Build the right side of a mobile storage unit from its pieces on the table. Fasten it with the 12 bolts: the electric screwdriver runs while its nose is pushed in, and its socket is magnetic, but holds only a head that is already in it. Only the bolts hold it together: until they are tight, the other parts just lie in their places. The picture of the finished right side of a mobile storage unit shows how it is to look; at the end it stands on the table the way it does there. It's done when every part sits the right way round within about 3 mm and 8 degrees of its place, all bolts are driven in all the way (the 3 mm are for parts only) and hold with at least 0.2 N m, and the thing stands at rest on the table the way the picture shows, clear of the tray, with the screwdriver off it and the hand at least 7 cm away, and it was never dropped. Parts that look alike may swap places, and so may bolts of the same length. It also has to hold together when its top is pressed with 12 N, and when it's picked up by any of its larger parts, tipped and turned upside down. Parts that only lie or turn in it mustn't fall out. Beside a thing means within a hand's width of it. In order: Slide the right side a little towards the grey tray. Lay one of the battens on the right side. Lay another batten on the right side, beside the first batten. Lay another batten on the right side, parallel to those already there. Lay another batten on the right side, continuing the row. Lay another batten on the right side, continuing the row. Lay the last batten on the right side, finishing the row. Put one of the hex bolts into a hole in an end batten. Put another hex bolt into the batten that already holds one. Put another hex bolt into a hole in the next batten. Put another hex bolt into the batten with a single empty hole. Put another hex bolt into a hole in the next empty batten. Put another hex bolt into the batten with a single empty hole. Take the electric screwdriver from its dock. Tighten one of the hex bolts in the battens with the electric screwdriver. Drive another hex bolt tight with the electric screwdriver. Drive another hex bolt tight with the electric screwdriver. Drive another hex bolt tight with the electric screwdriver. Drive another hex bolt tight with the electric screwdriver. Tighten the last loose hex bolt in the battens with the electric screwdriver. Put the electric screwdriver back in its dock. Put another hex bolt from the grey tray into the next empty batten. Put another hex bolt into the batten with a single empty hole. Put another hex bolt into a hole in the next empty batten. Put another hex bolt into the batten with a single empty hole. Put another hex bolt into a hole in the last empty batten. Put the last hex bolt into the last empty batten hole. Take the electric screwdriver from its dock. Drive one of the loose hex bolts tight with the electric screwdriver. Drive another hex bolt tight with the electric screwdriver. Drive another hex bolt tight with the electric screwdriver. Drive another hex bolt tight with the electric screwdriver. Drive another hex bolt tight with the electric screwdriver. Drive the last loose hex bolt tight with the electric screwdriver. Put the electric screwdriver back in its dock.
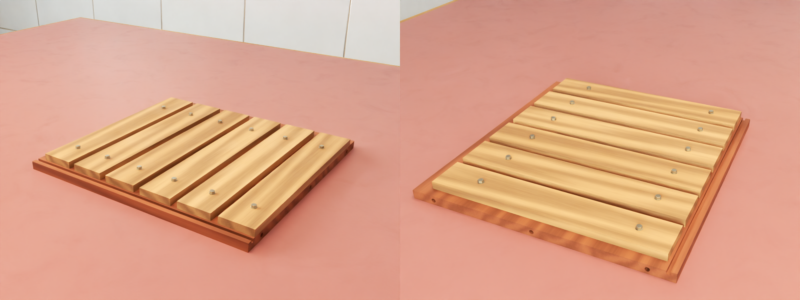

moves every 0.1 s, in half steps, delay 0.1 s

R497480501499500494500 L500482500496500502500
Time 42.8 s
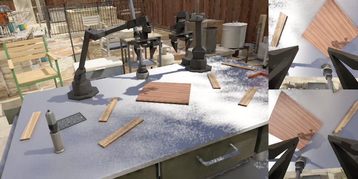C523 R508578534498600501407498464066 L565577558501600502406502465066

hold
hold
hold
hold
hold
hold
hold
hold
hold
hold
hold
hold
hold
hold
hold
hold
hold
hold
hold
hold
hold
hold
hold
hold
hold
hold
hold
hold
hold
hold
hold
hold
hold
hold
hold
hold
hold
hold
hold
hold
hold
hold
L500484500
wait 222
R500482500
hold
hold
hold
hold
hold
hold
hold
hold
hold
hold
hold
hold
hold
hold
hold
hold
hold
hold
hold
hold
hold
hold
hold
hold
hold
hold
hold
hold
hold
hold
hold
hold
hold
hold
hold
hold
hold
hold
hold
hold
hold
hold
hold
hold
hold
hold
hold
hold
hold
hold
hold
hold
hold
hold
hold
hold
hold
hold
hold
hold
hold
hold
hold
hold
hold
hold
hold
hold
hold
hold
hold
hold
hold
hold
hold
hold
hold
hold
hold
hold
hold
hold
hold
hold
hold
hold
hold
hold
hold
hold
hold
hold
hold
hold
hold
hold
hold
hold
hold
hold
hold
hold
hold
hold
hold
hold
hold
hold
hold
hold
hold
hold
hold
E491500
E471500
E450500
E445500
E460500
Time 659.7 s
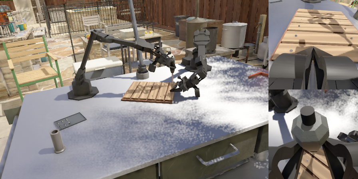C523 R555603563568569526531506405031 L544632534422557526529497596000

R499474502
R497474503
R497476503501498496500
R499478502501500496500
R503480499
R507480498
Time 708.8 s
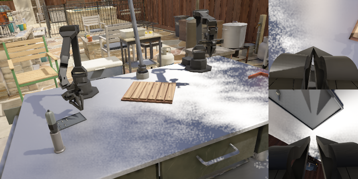C523 R416626484546577456539527588013 L616595576500600493400500505000

R395498479528578474500
R402500482524572475500
R417504483520564480500
R437512486514548484500
R460518492510530491500
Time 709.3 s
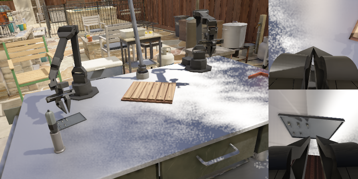C523 R398628482536579451580501560013 L616595576500600493400500505000

R479518494
R489512494501508498500
hold
R495502496
hold
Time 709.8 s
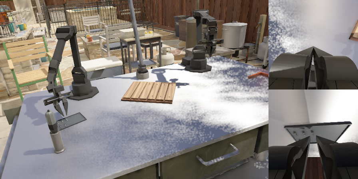C523 R394631482534580451585496552013 L616595576500600493400500505000

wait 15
R496494494497500501500
R496492488496498501500
R495494485495494502500
R495498483495492502500
R496502482495490502500
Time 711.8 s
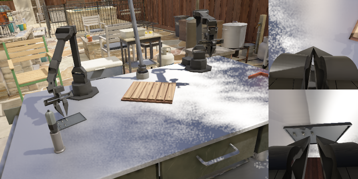C523 R395632482534580451585496553013 L616595576500600493400500505000

R496506482496488501500
R496506482496490501500
R493506483496492501500
R495504490
R495506496497498501500
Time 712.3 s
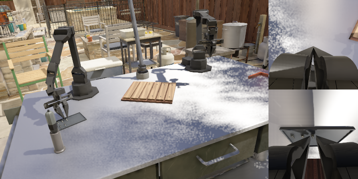C523 R395635481538580454580496559013 L616595576500600493400500505000

R496502499
R496502499
hold
hold
hold
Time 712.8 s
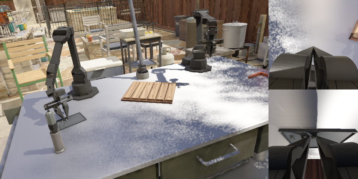C523 R395636481538580454580497560013 L616595576500600493400500505000

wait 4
R496498499498500499487
hold
hold
R496498499500502500500
hold
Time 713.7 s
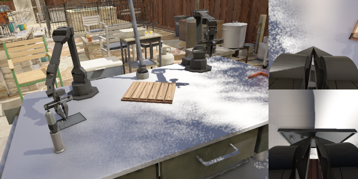C523 R395636481538580454580497561006 L616595576500600493400500505000

R494490494497502501500
R493478489495502502500
R492468487
R492456487
R495448485
R495444485
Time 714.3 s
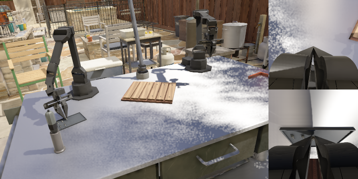C523 R395634481538580454580496560006 L616595576500600493400500505000

R495450485
R497456486
hold
hold
hold
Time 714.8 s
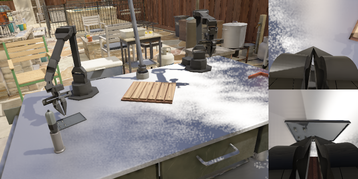C523 R395630481538580454580496560006 L616595576500600493400500505000

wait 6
R500480487492496504500
R506480489490492505500
R524480494485478512500
R547480500479460518500
R572480507470442523500
R588480510465430526500
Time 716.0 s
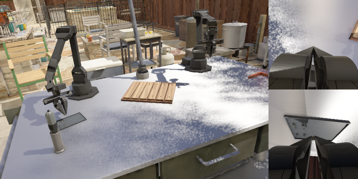C523 R397628480539580454574503567006 L616595576500600493400500505000

R594478510462424529500
R595476513460422528500
R596474515458422528500
R598474518457422525500
R598474522455422524500
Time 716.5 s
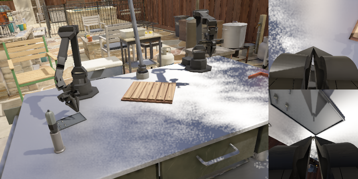C523 R415626483547577458528533590006 L616595576500600493400500505000

R601476528456422522500
R600476529454422522500
R602478528455422520500
R602478530453422519500
R602478530452422517500
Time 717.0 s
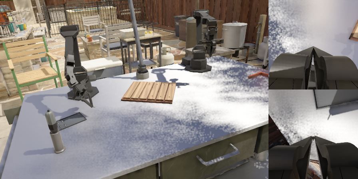C523 R434624489556575464472558576006 L616595576500600492400500505000

R601474532450422514500
R602472530448422513500
R602474530447422511500
R601478532448422509500
R597484537449422507500
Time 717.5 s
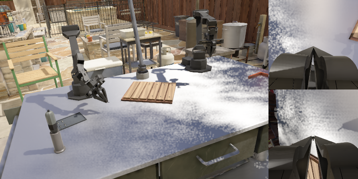C523 R453622497565572475434569528006 L616595576500600492400500505000

R594486540447424506500
R593486542446424504500
R593484544446424504500
R592484546444426501500
R593484548445426499500
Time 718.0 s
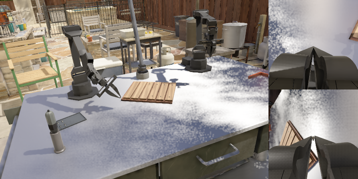C523 R471621506571570488431564465006 L616595576500600492400500505000

R593486550444426497500
R591486548443426494500
R589486547441428492500
R588486546441428492500
R585488547442432490500
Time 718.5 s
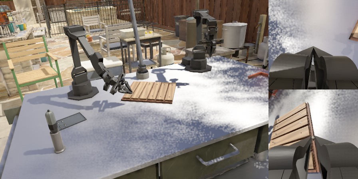C523 R487621517574567500464539415006 L616595576500600492400500505000

R583490547443434488500
R572498541452444487500
R559506530464458489500
R540514519477474492500
R522518510487488495500
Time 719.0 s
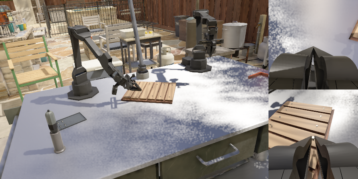C523 R500623527575565509507506400006 L616595576500600492400500505000

R511516504494496498500
R508510501
R504504501
hold
hold
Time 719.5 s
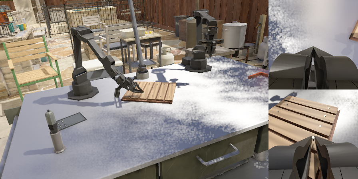C523 R502628528575566510512501401006 L616595576500600492400500505000

hold
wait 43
R504494499
R504496499
R504498499
R506500500
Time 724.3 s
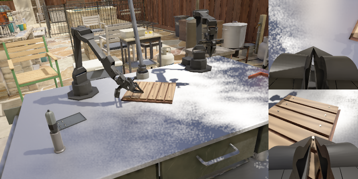C523 R502628528575566510512502401006 L616595576500600492400500505000

R506502500499498496500
R506504500
hold
R508498496499500497500
R510492495497500497500
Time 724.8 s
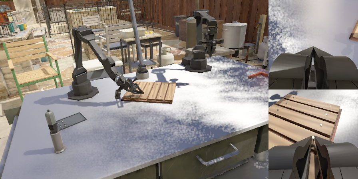C523 R503630529575565511513501401006 L616595576500600492400500505000

R513488492498500495500
hold
R515488493
hold
R513488494
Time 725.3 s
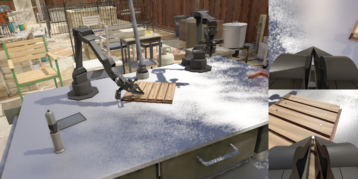C523 R503630528575565511513501401006 L616595576500600492400500505000

hold
R513486494
R513486494
hold
R513486494
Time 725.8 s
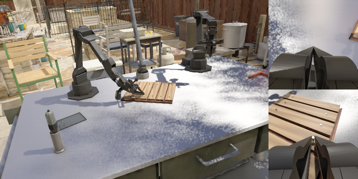C523 R503631528575565511513502401006 L616595576500600492400500505000

hold
hold
hold
hold
hold
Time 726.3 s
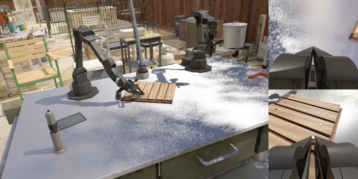C523 R503631528575565511513502401006 L616595576500600492400500505000

hold
hold
R513484494498500495514
R513484494498500495507
hold
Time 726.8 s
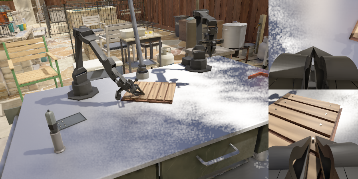C523 R503631528575565511513502401015 L616595576500600492400500505000

hold
hold
R510478495496498494500
R506472494
R498462493498500495500
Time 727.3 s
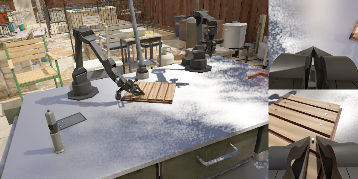C523 R503631528575565511513502401013 L616595576500600492400500505000

R487452489500504494500
R474448478510516497500
R460454469520528499500
R452462457533542503500
R444466448541554504500
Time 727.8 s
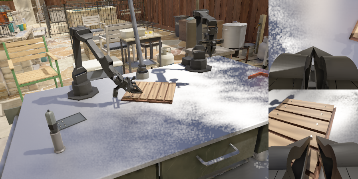C523 R499626526576565509504509401013 L616595576500600492400500505000

R440472442547562504500
R436474441548568502500
R433476438549570500500
R431478437549570499500
R427480436549572499500
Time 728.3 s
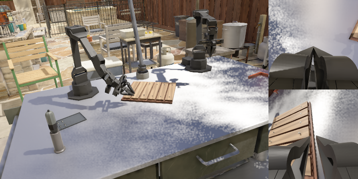C523 R487624515574567499461542418013 L616595576500600492400500505000

R427482436548572496500
R425484437546572495500
R425484437545572493500
R422486440546574491500
R421486442544574490500
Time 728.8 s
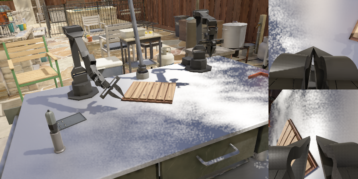C523 R472623503571569486431564467013 L616595576500600492400500505000

R418488443545574488500
R416488444543574488500
R411488445541574487500
R411488447541574485500
R411488447540574483500
